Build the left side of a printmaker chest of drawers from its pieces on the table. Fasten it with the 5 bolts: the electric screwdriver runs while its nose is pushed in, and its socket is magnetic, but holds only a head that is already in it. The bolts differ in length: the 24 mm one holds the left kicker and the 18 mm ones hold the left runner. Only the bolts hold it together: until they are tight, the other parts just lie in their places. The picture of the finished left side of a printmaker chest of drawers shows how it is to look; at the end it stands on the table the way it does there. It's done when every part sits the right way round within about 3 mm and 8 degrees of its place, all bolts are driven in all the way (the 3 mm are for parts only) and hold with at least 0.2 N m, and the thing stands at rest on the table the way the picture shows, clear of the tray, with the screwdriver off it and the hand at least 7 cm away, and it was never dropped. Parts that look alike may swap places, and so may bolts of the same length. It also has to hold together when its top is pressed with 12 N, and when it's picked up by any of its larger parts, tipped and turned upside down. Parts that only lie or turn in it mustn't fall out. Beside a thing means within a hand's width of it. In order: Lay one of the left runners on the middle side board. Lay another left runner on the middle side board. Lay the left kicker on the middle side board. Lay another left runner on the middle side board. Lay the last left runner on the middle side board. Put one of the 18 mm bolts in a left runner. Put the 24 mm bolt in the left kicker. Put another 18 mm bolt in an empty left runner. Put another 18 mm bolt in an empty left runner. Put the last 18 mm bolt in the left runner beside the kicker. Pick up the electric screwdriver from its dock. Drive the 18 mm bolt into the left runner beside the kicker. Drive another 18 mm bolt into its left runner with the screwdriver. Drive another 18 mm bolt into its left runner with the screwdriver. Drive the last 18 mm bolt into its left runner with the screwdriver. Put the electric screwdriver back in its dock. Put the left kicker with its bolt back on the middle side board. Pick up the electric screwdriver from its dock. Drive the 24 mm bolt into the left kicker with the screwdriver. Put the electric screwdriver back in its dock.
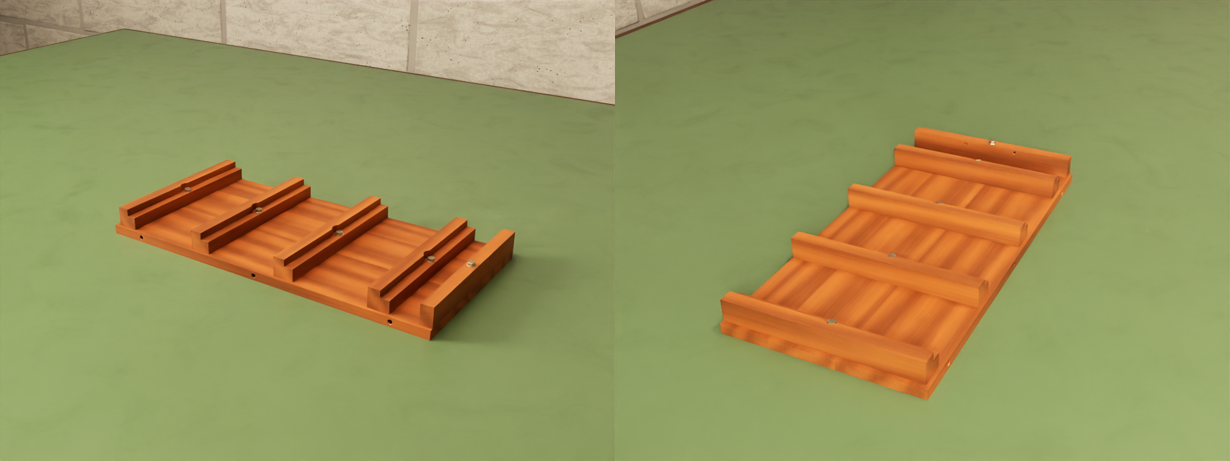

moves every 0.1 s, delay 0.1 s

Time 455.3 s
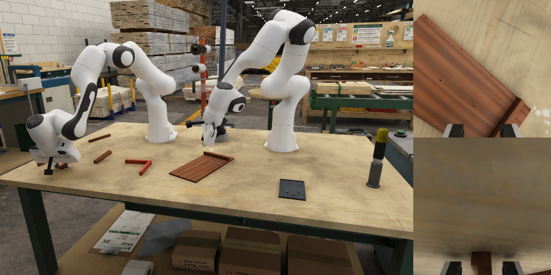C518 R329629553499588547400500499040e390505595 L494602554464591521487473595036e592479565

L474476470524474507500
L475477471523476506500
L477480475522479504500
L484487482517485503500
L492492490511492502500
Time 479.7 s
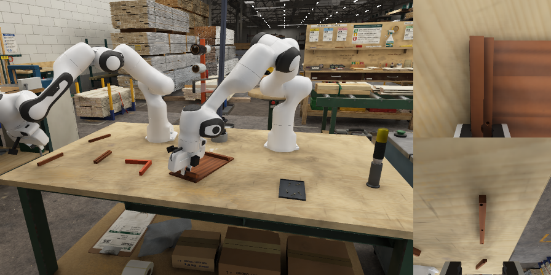C518 R298609562515588545406500533040e376509603 L477625521487599510558499581017e570504547

L499505500
L499505500
L500503499
L501502499
L500502500
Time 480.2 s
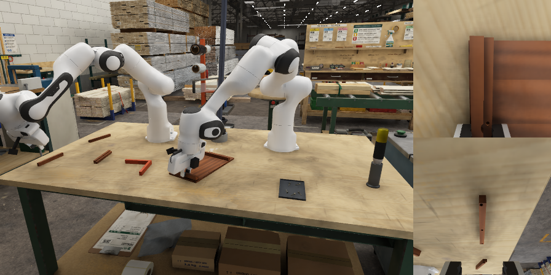C518 R298609562515588545406500533040e376509603 L477627521486599510558500581017e570505546

L500503500
hold
L500502500
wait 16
L499502501500500500514
L499502501500500500510
hold
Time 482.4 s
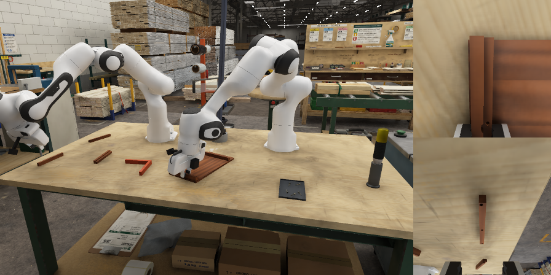C518 R298609562515588545406500533040e376509603 L477627521487599510558499581018e569506546

hold
hold
hold
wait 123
R500501500 L500499500
R500503500 L501497499
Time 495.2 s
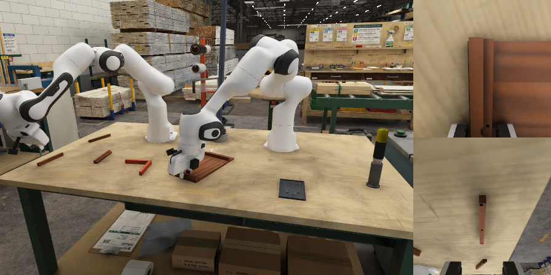C518 R298609562515588545406500533040e376509603 L476628521487599510558499581027e569506546

R499509500 L501493499
R499517500 L500488500
R500524500 L500483501501498501508
R501528500499501500500 L501480501504495503500e515491499
R500529500 L501479502507490506500
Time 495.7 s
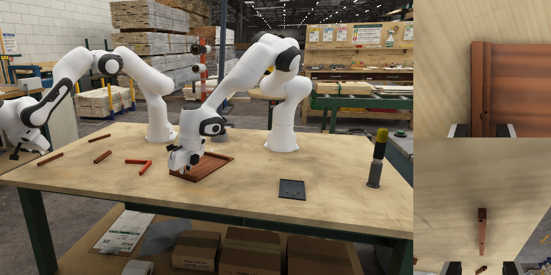C518 R298619562516588544406500533040e375514601 L477621521484598512556499583032e573502547

R499525500 L501480506512484510500
R500520499 L500480508517480512500
R500515499 L503480507521477513500
R500511501 L503480508523477513500
R500505501 L504480508525478512500
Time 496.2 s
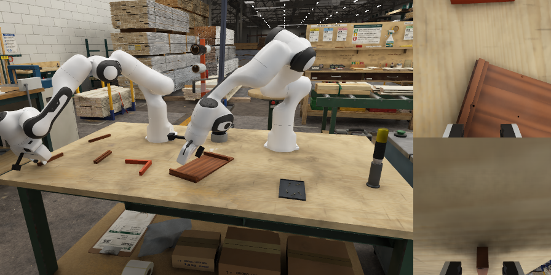C518 R298629562516588544406500534040e372520600 L478610525458586529525480595035e589502542

R500501500 L503480507526479511500
L503479506528481510500
L503478507530482509500
L503478507531484508500
L503479508531486508500
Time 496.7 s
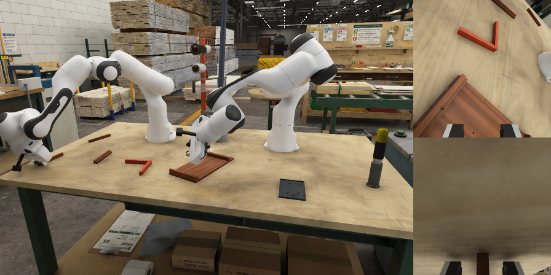C518 R298629562516589544406500534040e372520600 L479599529433558547499437577035e610514535

L503480507532487507500
L504480507534489507500
L503480507534492506500
L503480506533494506500
L503481506531496505500
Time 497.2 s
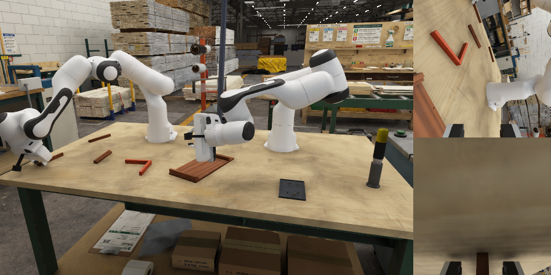C518 R298629562516589544406500534040e372520600 L481589532420523555496406534035e623528532

L504484504526498504500
L502490503517500503500
L501495501509500502500
L500498501
hold
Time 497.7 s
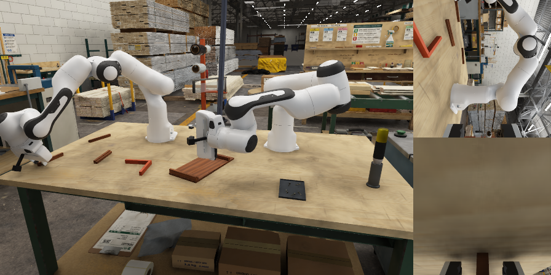C518 R298629562516589544406500534040e373520600 L482583534418500557500400500035e629539532

hold
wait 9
R500500500500500500460
hold
hold
hold
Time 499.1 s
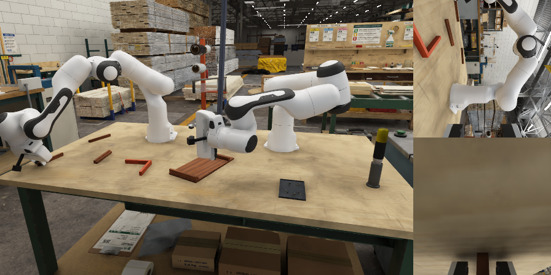C518 R298629562516589544406500534013e373520600 L482583534418500557500400500035e629539532

hold
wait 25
R500497501
R500492501
R500485501
R501480500
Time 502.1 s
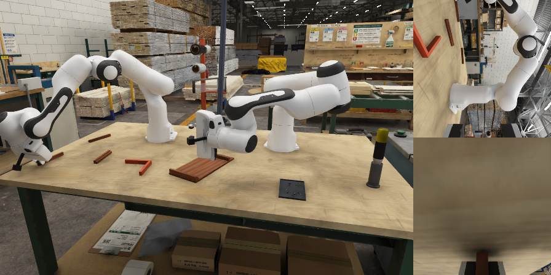C518 R298627562516589544406500534009e373518600 L482583534418500557500400500035e629539532

R502478500
R508478499499500498500
R518480497498501495500
R530484494496502493500
R540488491494503490500
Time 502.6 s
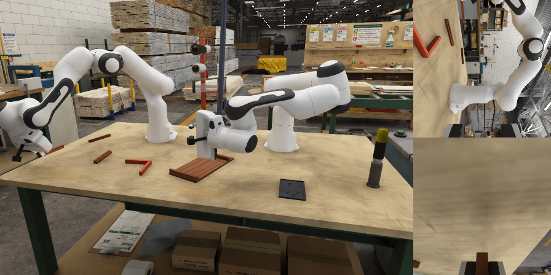C518 R303616562519589541406505534009e377509603 L482583534418500557500400500035e629539532

R546490490492503488500
R549490491492503487500
R551489490492503487500
R552488489492504487500
R552488489492504487500
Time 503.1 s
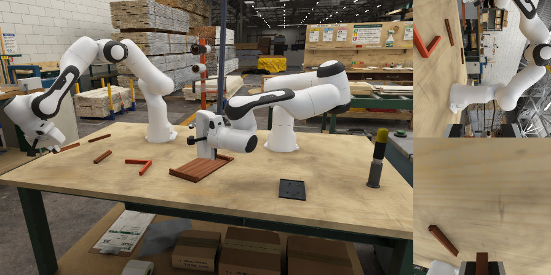C518 R328611556540588527411529537009e382497609 L482583534418500557500400500035e629539532

R551490490492503487500
R551491490492503487500
R552492490492504487500
R553491489492504487500
R553490489492503487500
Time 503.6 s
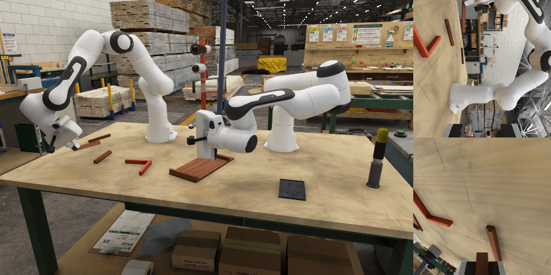C518 R353606551558580513422550536009e387490613 L482583534418500557500400500035e629539532

R553489489492503487500
R553488489492504487500
R552488490492504487500
R552489491492503487500
R553490491492503487500
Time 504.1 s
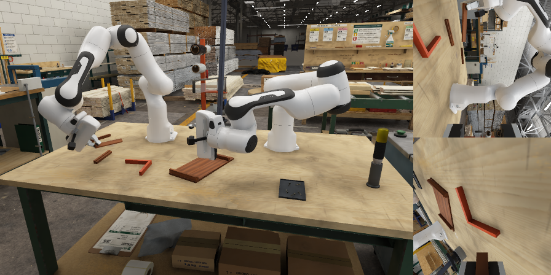C518 R383600545576565497439573530009e394483617 L482583534418500557500400500035e629539532

R553489492492503486500
R552488491492503486500
R551489490492504487500
R551488489493504487500
R551488489493503487500
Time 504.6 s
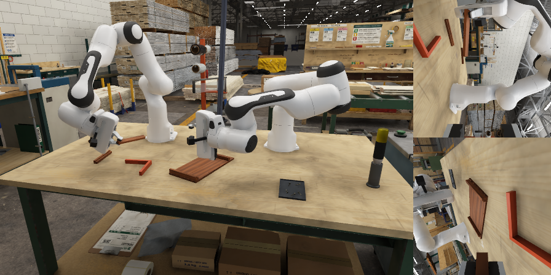C518 R408595540588546486457588522009e398481618 L482583534418500557500400500035e629539532

R551488489492503487500
R550488491492504487500
R549488492493504487500
R549489490493503487500
R548489490493503487500
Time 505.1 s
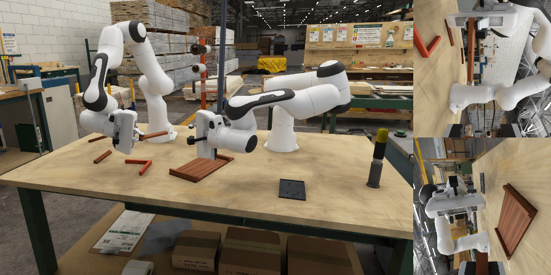C518 R434588535595522476480597511009e401480616 L482583534418500557500400500035e629539532

R546489492493503488500
R539491494495503490500
R527495496497502493500
R513498497498501496500
R505499499
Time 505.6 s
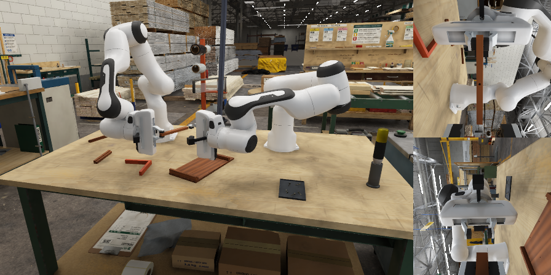C518 R456584531596501471499600501009e403483611 L482583534418500557500400500035e629539532

hold
R500500500
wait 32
L499500500
L497500502
L494501505
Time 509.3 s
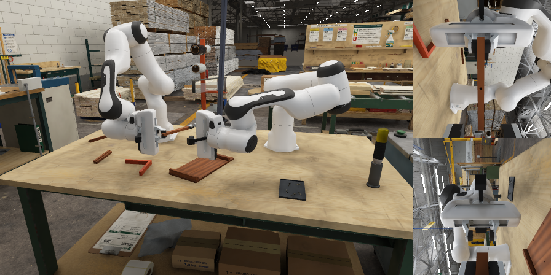C518 R457584530596501471500600500009e403483610 L482583534418500557500400500035e629539532

L490501507
L487500509501499501500
L485500512
L484501513
L486500510
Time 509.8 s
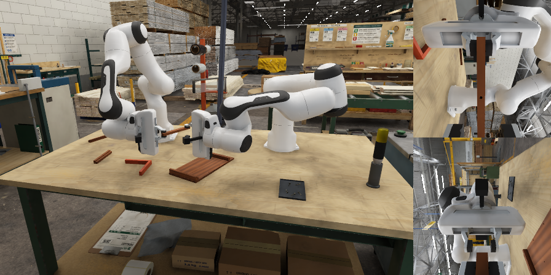C518 R457584530596501471500600500009e403483610 L476584539418499557501400499035e624542530

L489501508
L491501506
L491500506
L492499505
L494499504
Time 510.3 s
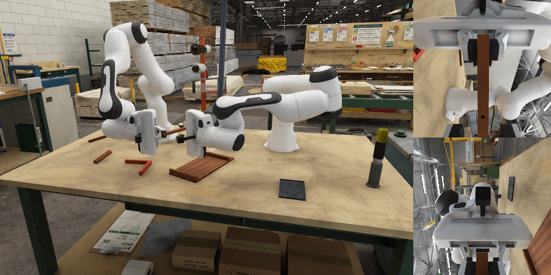C518 R457584530596501471500600500009e403483610 L470584543417499556501400499035e619544529

L496499503
L498500501
hold
hold
L500500500500500500464
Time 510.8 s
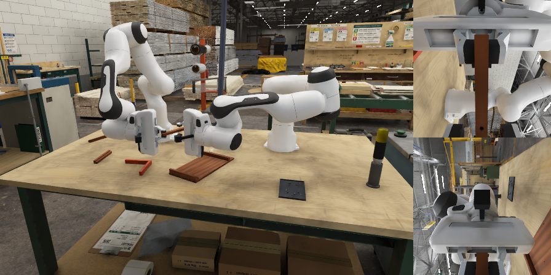C518 R457584530596501471500600500009e403483610 L468584544417499556501400499035e618545529

hold
hold
hold
hold
hold
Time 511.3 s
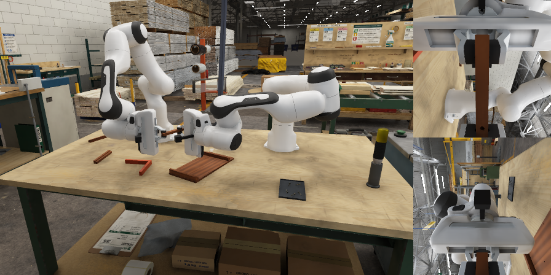C518 R457584530596500471500600500009e403483610 L468584544417499556501400499010e618545529

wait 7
R500500500500500500526
hold
hold
hold
hold
hold
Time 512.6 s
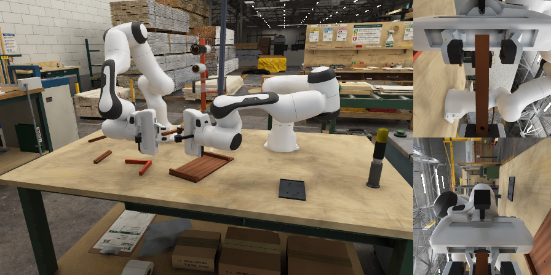C518 R457584530596500471500600500035e403483610 L468584544417499556501400499010e618545529

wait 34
R499500500
R497500501
R493500502
R487500504
R482500505
R479500506
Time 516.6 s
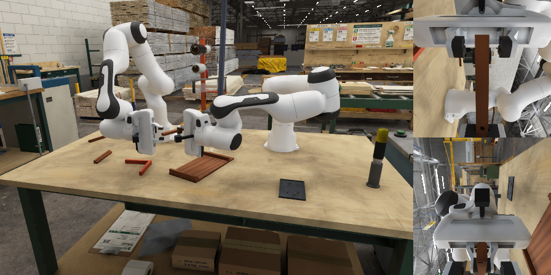C518 R453584532596501471500600500035e402483611 L468584544417499556501400499010e618545529

R477499508501500501504 L501500501499500500500
R473500512502499503500 L504502503496500500500
R469501518504499505500 L508506506490501499500
R465504525506498508500 L514511512481501497500
R461507528508497511500 L520515518472503496500
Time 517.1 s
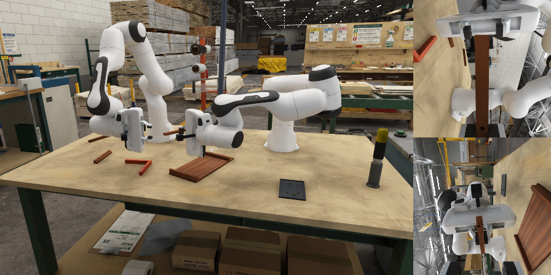C518 R439584539596507472494600505039e401480616 L471585545418506557500400510010e619543529

R459510525510496512500 L526519523467505495500
R456510519510497513500 L529521524465508494500
R452508513510497514500 L529522524465510493500
R449507510510497514500 L529523523465513493500
R447507510510497513500 L530523523466516492500
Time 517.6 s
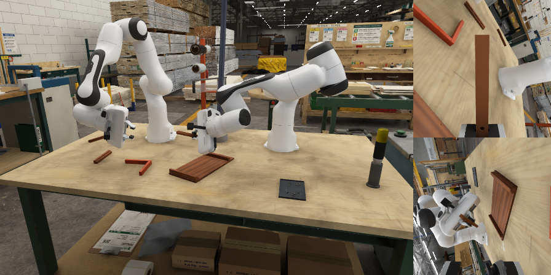C518 R413589551592535481469592523039e402476625 L487597558429550549499429570010e619515536

R447507512510497512500 L531523522467517491500
R447507515509497512500 L531522521469519490500
R449507518509497511500 L531521521470521489500
R452506520508498511500 L532520522472523488500
R455506522508498510500 L533520523474524487500
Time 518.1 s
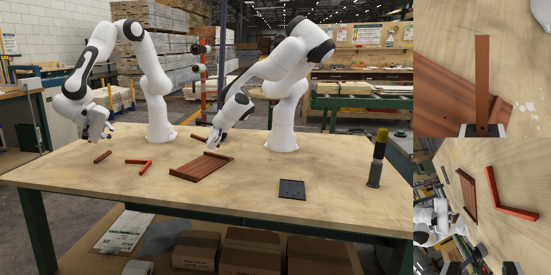C518 R388592559584553491453581535039e398476626 L502607568452581534519472594010e606492549

R455506523508498510500 L532521523476525486500
R455507524507498510500 L529520521479524486500
R459506524507498509500 L523518516484519488500
R463505525506498508500 L517516512489514491500
R463505528506498509500e492501507 L510516508493509494500
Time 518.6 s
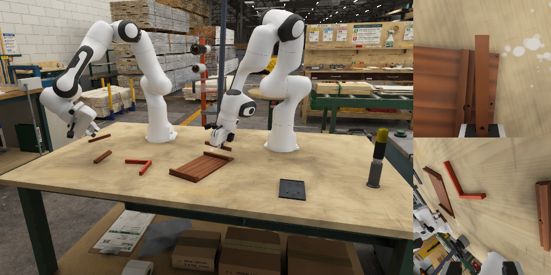C518 R364595573573568501438565544039e394478628 L518619579482597514555498583010e579475578

R462505532507498510500 L505516504496504497500
R463504536507498509500 L502513501
R464503538507498509500 L501508500499500499500
R466503541507499510500 L500504500
R470503542508499510500
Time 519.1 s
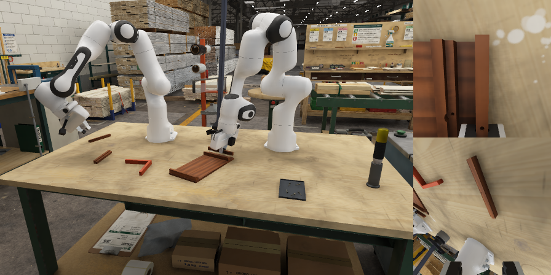C518 R347596590562578511429550549039e392477632 L519624580486598511558500581010e571477579

R474504544508499510500
R478506546508498511500
R482507548508498511500
R484506548508498511500
R486505549508499512500
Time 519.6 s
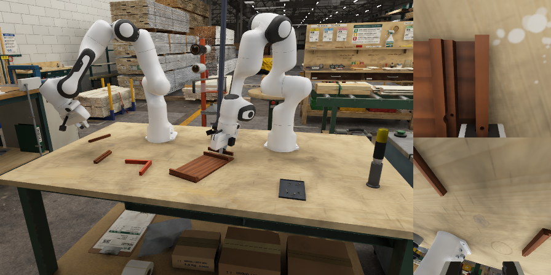C518 R334599617545586525420527553039e394475638 L519625580486598510558500581010e571477580

R488505550509498513500
R491505548509498513500
R495505542508498511500
R497504530506499508500
R497503517504499505500
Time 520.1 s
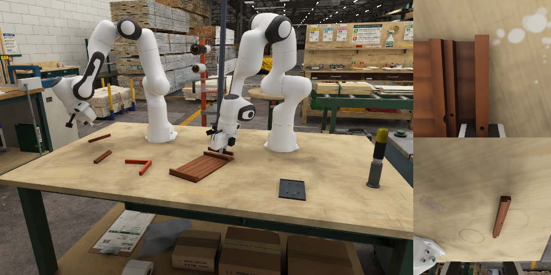C518 R330602640527588538416503554039e398472644 L519625580486598510558500581010e571478580

R498502507502499503500
hold
hold
hold
hold
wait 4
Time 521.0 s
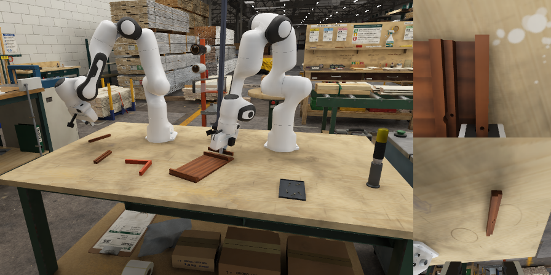C518 R330602642525588540415500553039e398472644 L519625580486598510558500581010e571477580

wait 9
L500501500
L500503500
L500505501
L501505500
L501504500
L500503500
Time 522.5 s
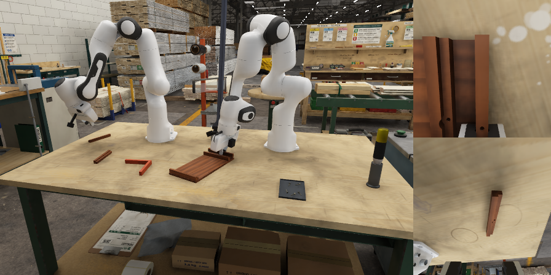C518 R330602642525588540415500553039e398472644 L519627580486598511558500581010e568479578

L500502500
hold
L500502500
L500503500
hold
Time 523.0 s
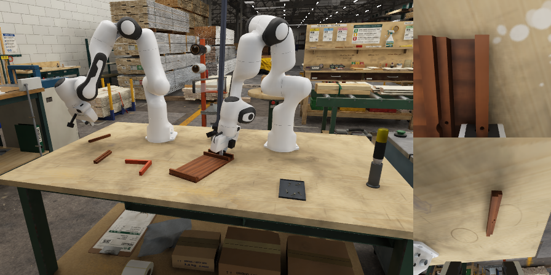C518 R330602642525588540415500553039e398472644 L519628580486598511558500581010e567480578

L500502500500500500500
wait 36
L500502500500500500515
L500502500500500500509
hold
hold
L500500500
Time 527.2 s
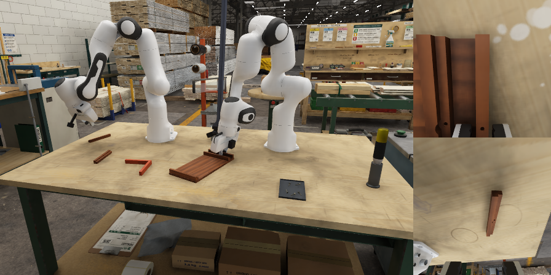C518 R330602642525588540415500553039e398472644 L519628580486598511559500581019e567480578

hold
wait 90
R500501501499500500500 L500499500
R500503504498501501500 L500497500
R500507509494501504500 L500492500
R502512516490501507500 L499486500
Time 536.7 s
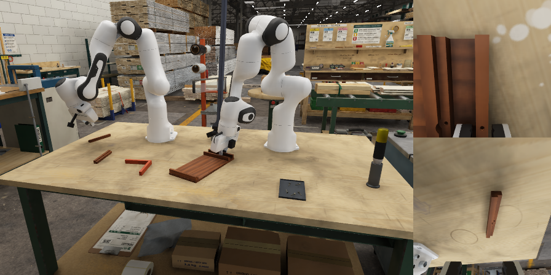C518 R330604644523590536416500554039e398472645 L519627580486598511559500581019e568479579

R504516521486501509500 L499482496500500500491
R506518525483501511500 L501481489
R507518525482501512500 L503484478500499499500
R507516524482501511500 L507488464500499498500
R505513520486501509500 L511492454500499498500
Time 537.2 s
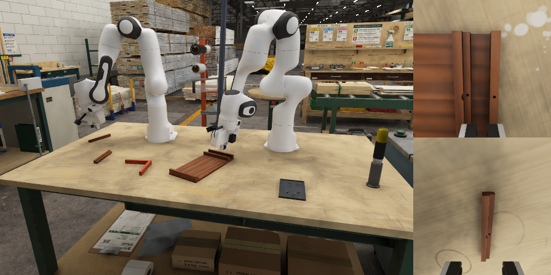C518 R332612654508599511417500555039e399471651 L520619573487599510558500582009e578474582

R503509515492501506500 L514493449499498498500
R503505508496501503500 L517494450499498498500
R501502503 L519494452499498498500
L522494454499498498500
R500501500 L525493454499498498500
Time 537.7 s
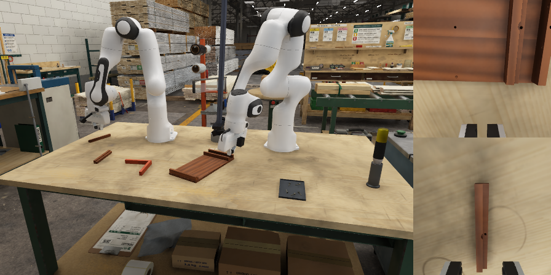C518 R334615660500600500417500556039e397471653 L528615548490599508556499583009e587473578

L527492454499498498500
L529492457498498498500
L531492460498498498500
L535493462498498498500
L539494465499498498500
